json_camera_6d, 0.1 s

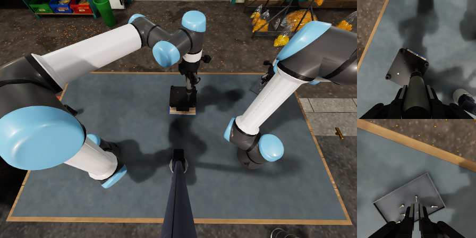R 620 -269 1003, 0 43 90, 94 -29 15, 8. L 56 -190 694, 3 42 91, 46 80 -38, 36. Camera 842, 0 -43 -90
{"right": {"position": [0.620, -0.269, 1.003], "rotation": [-0.329, -0.853, 0.405, 0.944, -0.295, 0.146], "gripper": 0.008}, "left": {"position": [0.056, -0.190, 0.694], "rotation": [0.887, -0.429, 0.172, 0.461, 0.802, -0.380], "gripper": 0.036}}

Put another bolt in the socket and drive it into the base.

{"right": {"position": [0.620, -0.269, 1.003], "rotation": [-0.329, -0.853, 0.405, 0.944, -0.295, 0.146], "gripper": 0.009}, "left": {"position": [0.056, -0.188, 0.697], "rotation": [0.888, -0.427, 0.172, 0.460, 0.804, -0.377], "gripper": 0.027}}
